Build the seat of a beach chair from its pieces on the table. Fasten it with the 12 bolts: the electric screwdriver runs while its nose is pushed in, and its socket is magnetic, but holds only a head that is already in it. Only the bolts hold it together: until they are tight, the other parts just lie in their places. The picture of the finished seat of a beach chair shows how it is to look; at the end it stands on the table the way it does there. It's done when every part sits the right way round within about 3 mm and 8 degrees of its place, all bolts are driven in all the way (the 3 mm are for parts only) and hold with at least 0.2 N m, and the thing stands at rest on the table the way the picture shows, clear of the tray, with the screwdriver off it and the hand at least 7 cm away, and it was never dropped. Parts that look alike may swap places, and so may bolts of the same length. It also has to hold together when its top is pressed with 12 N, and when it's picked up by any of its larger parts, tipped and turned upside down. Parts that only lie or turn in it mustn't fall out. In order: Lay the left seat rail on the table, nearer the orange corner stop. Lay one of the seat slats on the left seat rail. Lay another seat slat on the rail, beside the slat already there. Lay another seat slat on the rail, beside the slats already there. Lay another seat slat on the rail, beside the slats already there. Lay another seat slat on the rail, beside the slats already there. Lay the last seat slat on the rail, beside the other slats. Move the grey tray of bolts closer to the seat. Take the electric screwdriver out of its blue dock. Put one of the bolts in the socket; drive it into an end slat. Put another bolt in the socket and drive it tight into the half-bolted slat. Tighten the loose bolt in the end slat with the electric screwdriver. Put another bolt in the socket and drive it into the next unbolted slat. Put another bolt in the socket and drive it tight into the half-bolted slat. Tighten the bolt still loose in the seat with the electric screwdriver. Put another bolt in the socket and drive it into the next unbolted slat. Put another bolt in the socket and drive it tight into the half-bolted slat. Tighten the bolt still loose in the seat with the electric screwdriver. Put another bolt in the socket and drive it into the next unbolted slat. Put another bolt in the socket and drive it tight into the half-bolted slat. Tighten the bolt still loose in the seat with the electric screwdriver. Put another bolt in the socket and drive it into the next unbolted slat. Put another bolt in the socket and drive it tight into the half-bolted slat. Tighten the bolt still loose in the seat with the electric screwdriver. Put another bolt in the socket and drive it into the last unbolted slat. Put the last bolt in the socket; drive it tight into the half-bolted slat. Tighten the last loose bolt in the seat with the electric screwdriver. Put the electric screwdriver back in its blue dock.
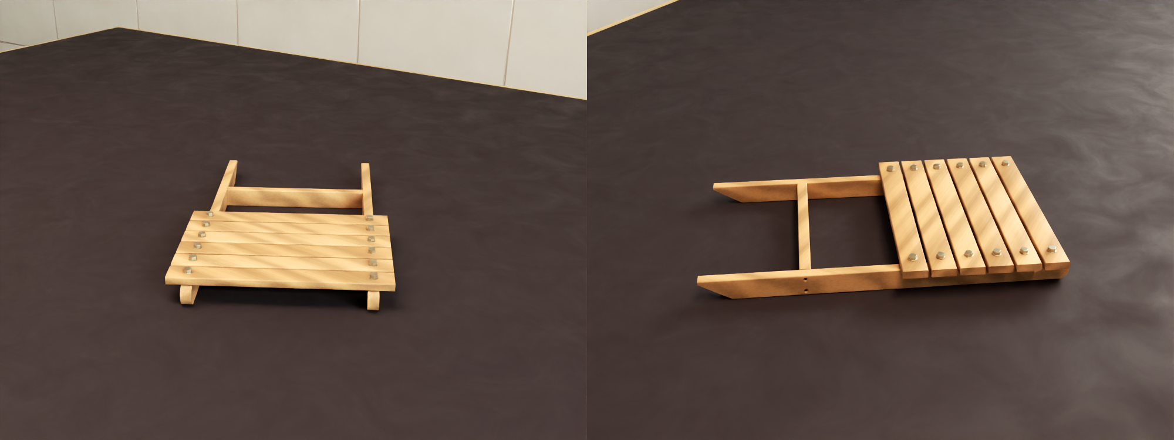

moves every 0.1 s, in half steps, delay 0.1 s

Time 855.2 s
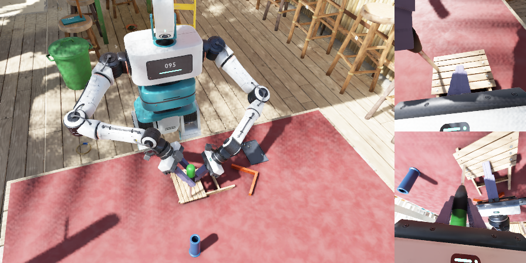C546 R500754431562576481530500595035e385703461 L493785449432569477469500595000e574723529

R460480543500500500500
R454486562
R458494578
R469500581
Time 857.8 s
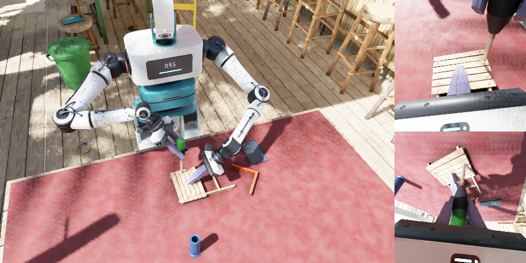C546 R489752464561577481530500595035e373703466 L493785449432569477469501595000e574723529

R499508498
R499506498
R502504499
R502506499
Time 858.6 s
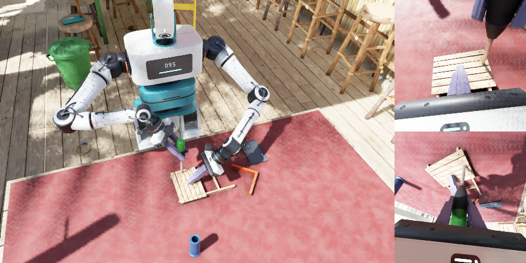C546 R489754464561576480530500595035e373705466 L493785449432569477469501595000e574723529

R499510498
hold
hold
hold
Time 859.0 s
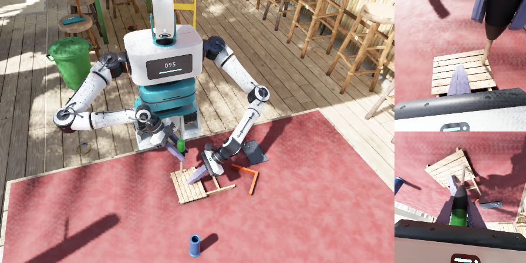C546 R489755464561576481530500595035e373705467 L493785449432569477469501595000e574723529

R501508497
hold
R500510500
hold
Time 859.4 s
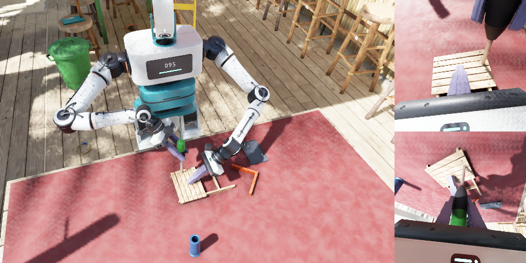C546 R489755464561577481530500595035e373705467 L493785449432569477469501595000e574723529

hold
hold
hold
R501510497
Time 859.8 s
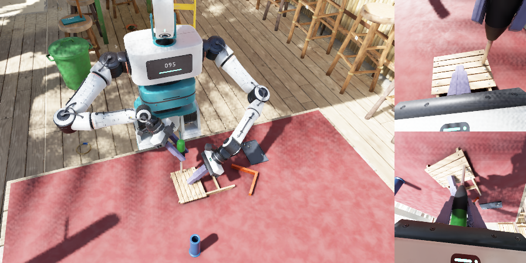C546 R489755464561576480530500595035e373705467 L493785449432569477469501595000e574723529

hold
hold
R499510498
hold
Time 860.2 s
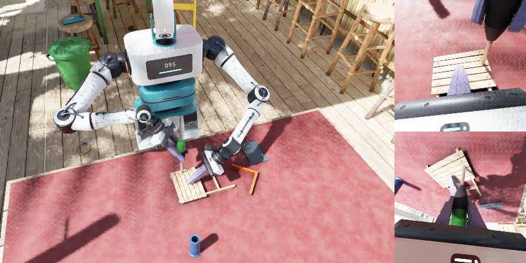C546 R489755464561577481530500595035e373705467 L493785449432569477469501595000e574723529

hold
hold
hold
hold
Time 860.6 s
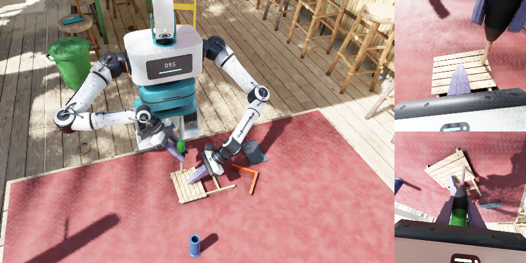C546 R489755464561576481530500595035e373706467 L493785449432569477469501595000e574723529

hold
hold
hold
hold
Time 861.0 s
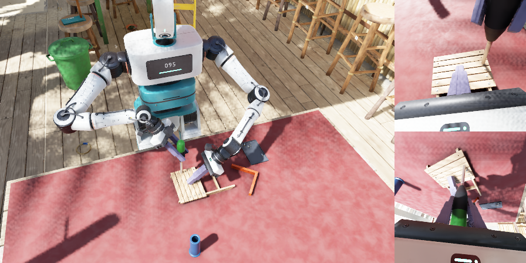C546 R489756464561576481530500595035e373706467 L493785449432569477469501595000e574723529

hold
hold
R501508497
hold
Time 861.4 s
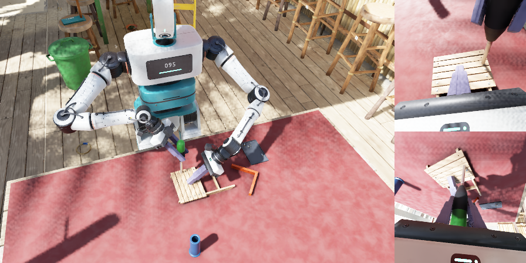C546 R489756464561576481530500595035e372706467 L493785449432569477469501595000e574723529

hold
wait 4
R500502500
R500498500
R501500497
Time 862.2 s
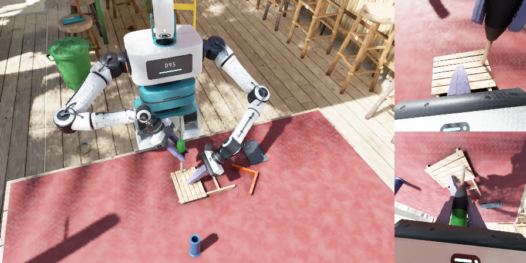C546 R489755464561576480530500595035e373705467 L493785449432569477469501595000e574723529

hold
hold
hold
R500500500
hold
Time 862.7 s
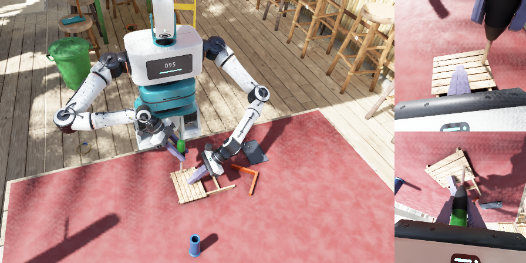C546 R489755464561577481530500595035e373705467 L493785449432569477469501595000e574723529

hold
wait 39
R501496497
R501486497
R502472499
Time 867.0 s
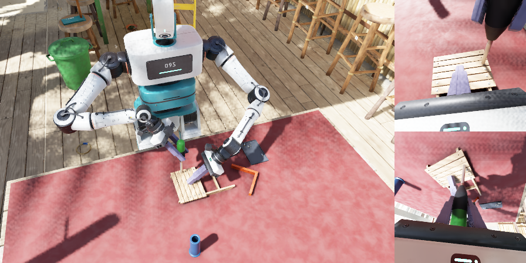C546 R489755464561577481530500595035e373705467 L493785449432569477469501595000e574723529

R500458500500502500500
R501450497500504500500e504470491 L503518505
R502446492501508502500 L502510504
R502446483501518502500 L502498504
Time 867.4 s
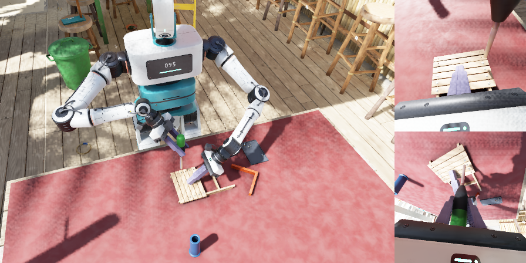C546 R489745463561577479532500595035e373701465 L493785449432570477469500595000e574723529

R503450476501528502500 L505482504503498496500
R503454473502534504500 L510464506504498498500
R504456470501540502500 L527464520509494495500
R504456470498542501500 L548476537515488490514
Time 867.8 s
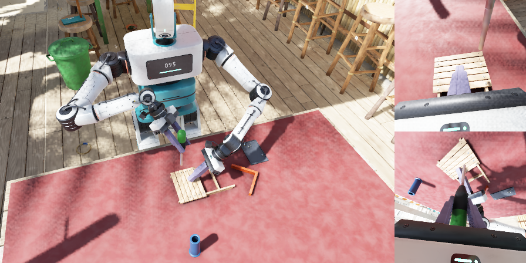C546 R490735458553579468553499585035e381696461 L495780451434572478467498594000e576720529

R502458471497540499500 L562490555518486488506
R503458473498536496500e545470487 L573500562521482484507
R502466478496528497500 L577506565523480483500
R501476486497520499500 L579504564521480484506e539462547
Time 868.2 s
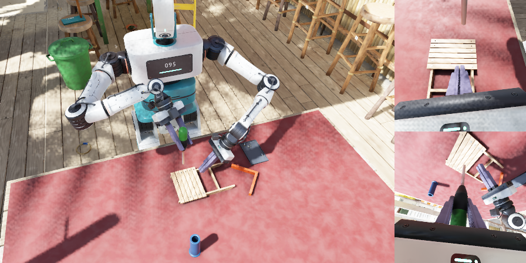C546 R491726451542577453575500566035e392690457 L509778463445581481454489588002e585713537

R501488493499512498500 L581504565521478484500
L580504563520478482500
L580506563520478482500
L581504565517478481503
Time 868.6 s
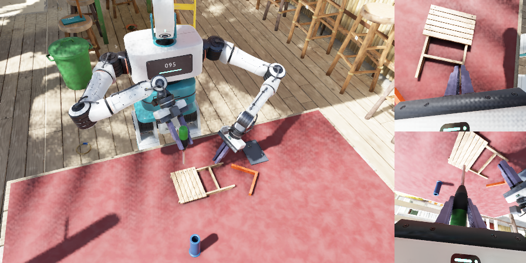C546 R491723450539577449580500560035e396688457 L526779477458590486438483577006e593705548

L582504567517478481500
L581504565517476481500
R500498500 L563504552512480484500
L538502532508488489500e503504530
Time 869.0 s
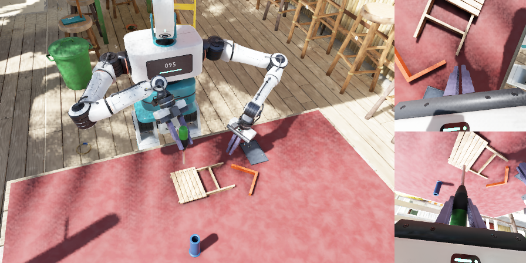C546 R491724450539577449580500561035e396688457 L544780492473596491423484562008e597700561

L520500519e495534523
L515500515504496495505e490554528
L520502516503494494500e484560529
L520502516503492494500e484552529
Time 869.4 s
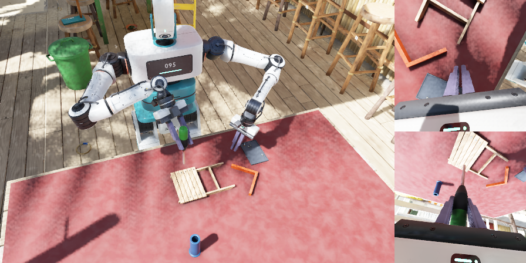C546 R491724450539577449580500561035e396688457 L549780496478597493420486558008e596705568

L520500516504492495500e484544525
L519500514504494495497e485538522
L530502522502492492500e481542528
L545502537505486488500e473552542
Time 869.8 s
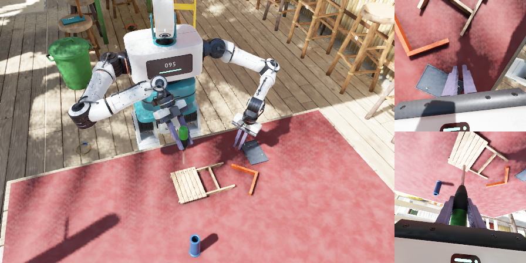C546 R491724450539577449580500561035e396688457 L554780500482598494416487553012e593715574

L561502549507480484503e470550549
L568504554508478482500e472538549
L567508555508478482500e476528548
L551518543506484485500e482516537
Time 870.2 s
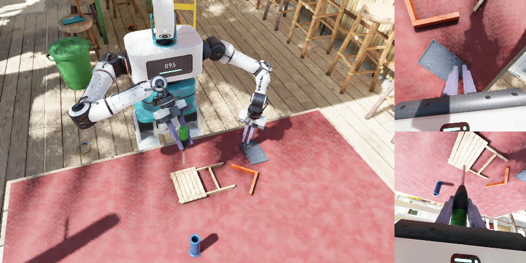C546 R491724450539577449580500561035e396688457 L567781511494600498408495539012e587725585

L532528526504490491500
L516528512503496494500
L505524504
L500514500
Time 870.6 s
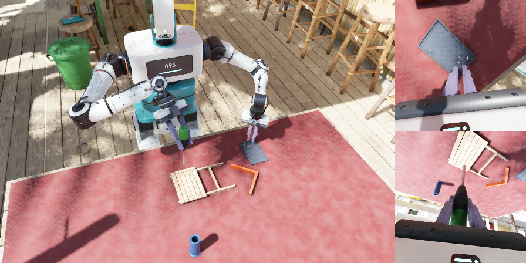C546 R491724450539577449580500561035e396688457 L573786516500600500406500533012e584727591

hold
hold
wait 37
L498500496
L496502489
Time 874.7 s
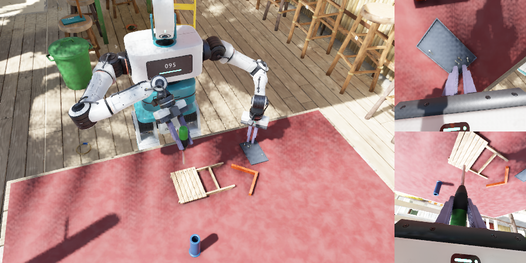C546 R491724450539577449580500561035e396688457 L573787516500600500406500533012e584727591

L493504479
L488506470
L486508467498502501500
L488512470
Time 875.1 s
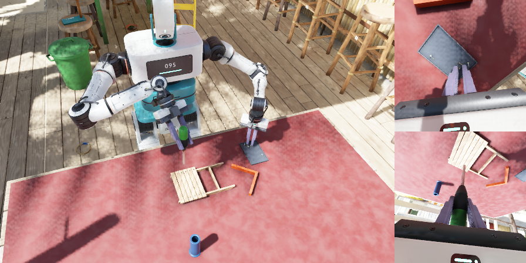C546 R491724450539577449580500561035e396688456 L571788512500600501406500533012e583731586

L491514480
L497512490
L499512498
L500510500
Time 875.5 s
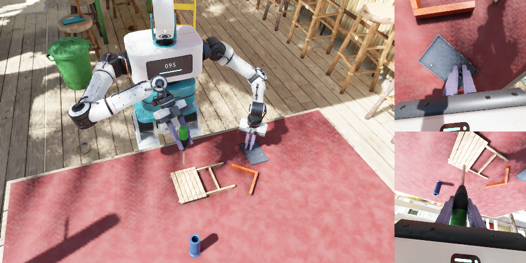C546 R491724450539577449580500561035e396688456 L569791507499600500406500534012e581734582

L501506502
L500504500
hold
hold
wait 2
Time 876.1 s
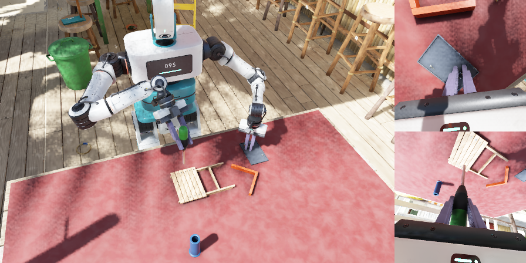C546 R491724450539577449580500561035e396688457 L569792507500600500406500534012e581734582

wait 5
L502504499500500500494
hold
hold
hold
hold
L499500503500500500497
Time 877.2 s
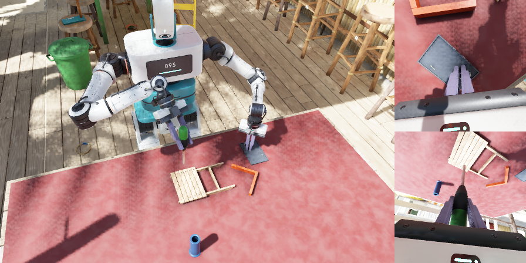C546 R491724450539577449580500561035e396688457 L570792507500600500406500534006e581734581

L499498503500502500500
L500492500500508500500
L503486496500516500506
L506488494500530500500
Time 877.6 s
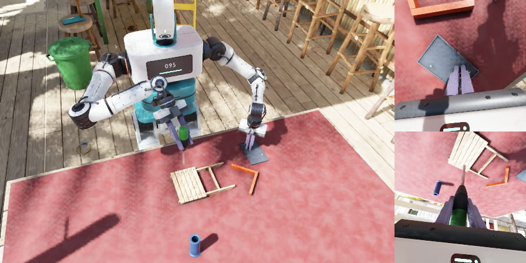C546 R491724450539577449580500561035e396688457 L569792507500600500407500537006e581734582

L508492493500544500500
L508496493500556500500
L510498492498562501500
L508500493499564503500
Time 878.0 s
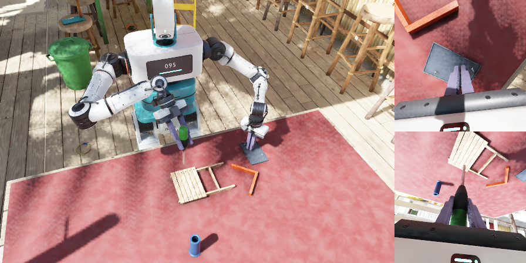C546 R491724450539577449580500561035e396688457 L571790506500600500423500564006e584731580

L510500492500564500500
L510502492500560500500
L510504492500554500500
L507506496500540500500
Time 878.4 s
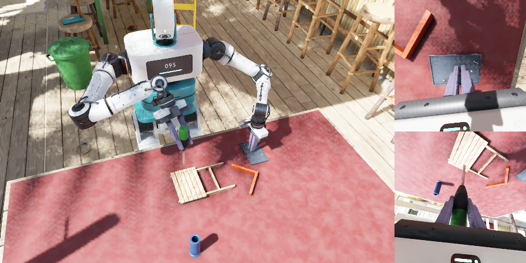C546 R491724450539577449580500561035e396688457 L573790504500600500462500592006e586727579

L504508498500524500500
L500510500500512500500
L500508500
L500506500
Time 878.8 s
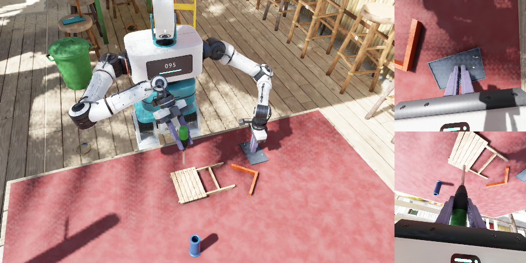C546 R491724450539577449580500561035e396688457 L574791503500600500482500598006e587726578

L500502500500500500515
L498500501500500500505
hold
hold
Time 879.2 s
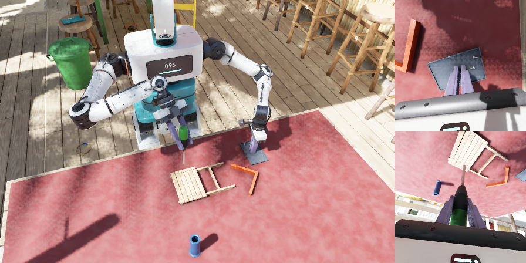C546 R491724450539577449580500561035e396688457 L574792504500600500483500598013e587726578

hold
hold
hold
L503496501500498500500
L504492503500494500500
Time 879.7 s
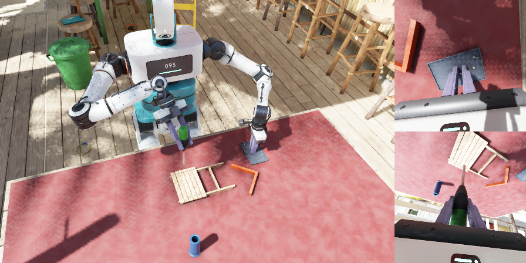C546 R491724450539577449580500561035e396688457 L574792503500600500482500598011e587726578

L511488508500480500500
L520484512500466500500
L529486516500452500500
L531490519500444500500
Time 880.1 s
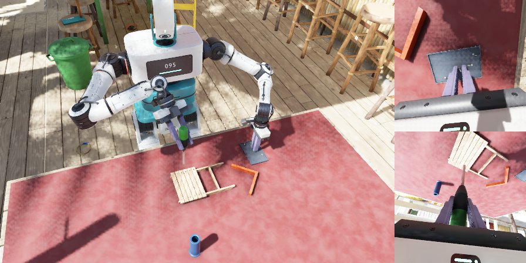C546 R491724450539577449580500561035e396688456 L577789505500600500464500593011e588725580

L525492516500454500500e506484519
L517494511499470498500
L509498504500484500500
L503500501
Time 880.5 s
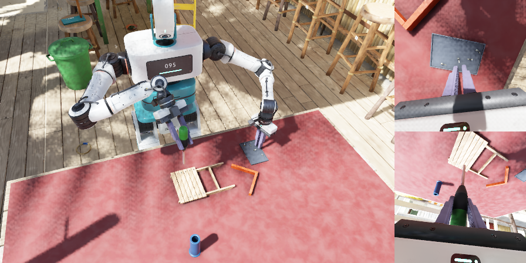C546 R491724450539577449580500561035e396688457 L582788509500600500437500578011e589722584

hold
hold
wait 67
L495502496
L491506491499500498500
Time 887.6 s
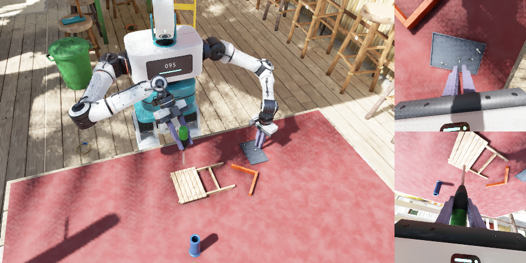C546 R491724450539577449580500561035e396688457 L582788508499600500437500577011e589722584

L488510491
L489510492
L493510495
L497512499502500499500
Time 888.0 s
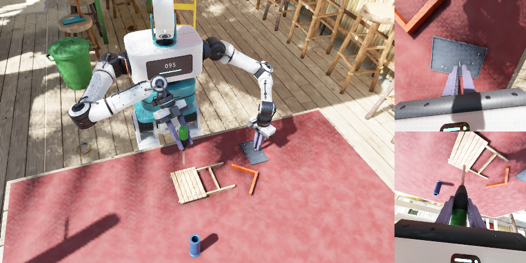C546 R491724450539577449580500561035e396688457 L580790507500600500437500578011e587724582

L500512500
L500510500
L500506500
L500502500500500500489
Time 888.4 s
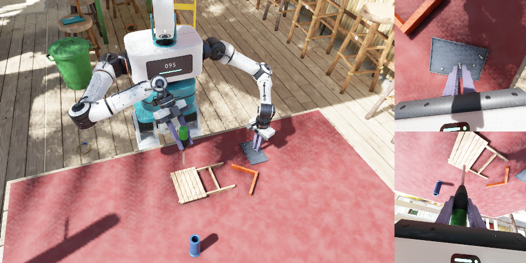C546 R491724450539577449580500561035e396688457 L580792506501600500437500577011e587726581

L500502500
hold
hold
L499500503
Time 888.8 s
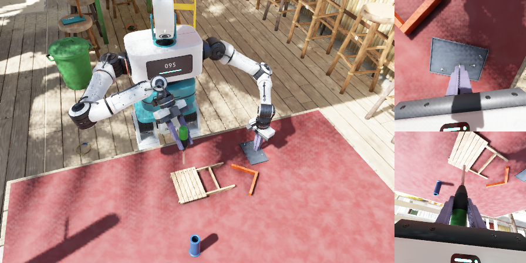C546 R491724450539577449580500561035e396688457 L580792506501600500437500577002e587726581

L499492503
L497480499498500501500
L488468491496500505500
L472462483492502514500
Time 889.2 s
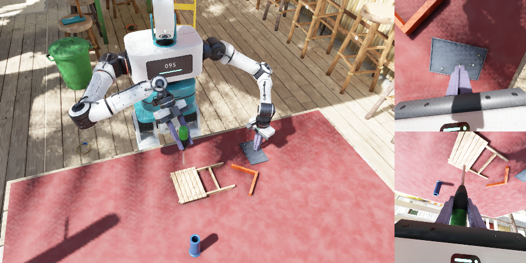C546 R491724450539577449580500561035e396688457 L579790506500600500437500578002e587725582

L448468467484502525500
R504498503 L427478454480502534500
R517502506 L415482449476504539500
R533504509 L411484446472504541500
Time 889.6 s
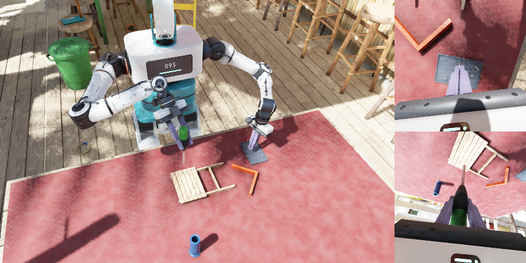C546 R492724450539577449580500561035e396688456 L569783499484598489438498578002e586727582

R550506516 L413484445470502541500
R561508519 L413482445471502543500
R563508520e568496499 L414482447472502541500
R559508520 L414480447472502541500e454546496
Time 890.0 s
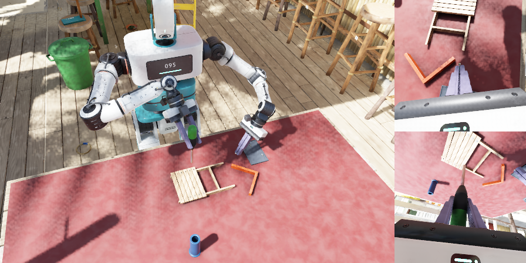C546 R502725453539577449580500560035e408689456 L550780487454584470441497581002e580735582

R545504516499498498500 L414478447472502541500
R529500511 L414478447471502539500
R513502507 L413478450469502540500
R503498501500500500500 L416474451470502541500
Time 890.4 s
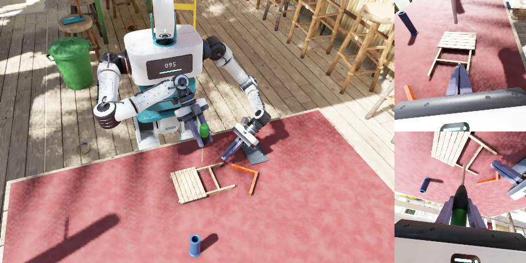C546 R512727457539576449579500561035e419688457 L531775475432558455443497582002e569746580

R500498500 L421476452471500539500
L428476455474500535500
L443482467480500527500
L463488479487500518500
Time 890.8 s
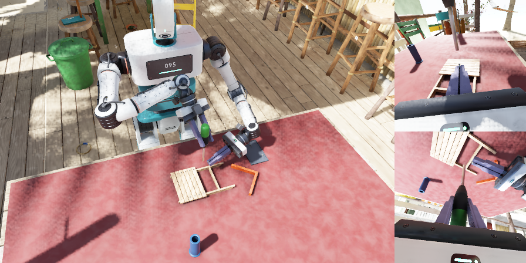C546 R513727457539576449579500561035e419688457 L514770464419525447445499583002e554755574

L483494489494500510500
hold
hold
hold
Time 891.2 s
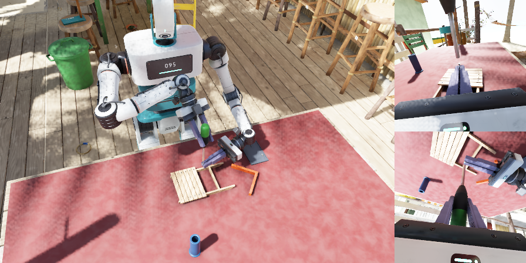C546 R513727457539576449579500561035e419688457 L509769461417514445445499583002e549757571

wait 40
R500500500
R500504500
R498510501
R497514504
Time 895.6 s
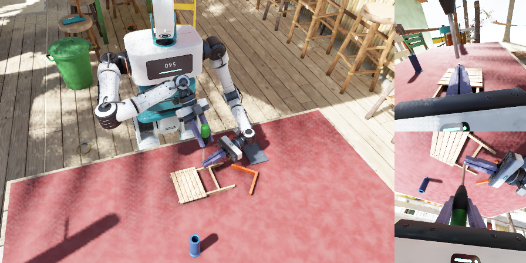C546 R513728457539576449579500561035e419688457 L509769461417514446445499583002e549757571

R499514503
R498510501
R500506500
R500504500
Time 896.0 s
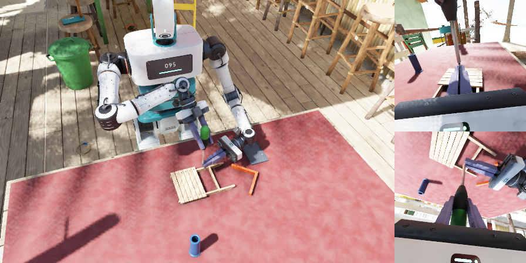C546 R512731457539576449579500561035e419690457 L509769461417514446445499583002e549757571

hold
R498500501500498500500
R501500502500490500500 L500498500500504500500
R502500504498478501500 L500500500500512500500
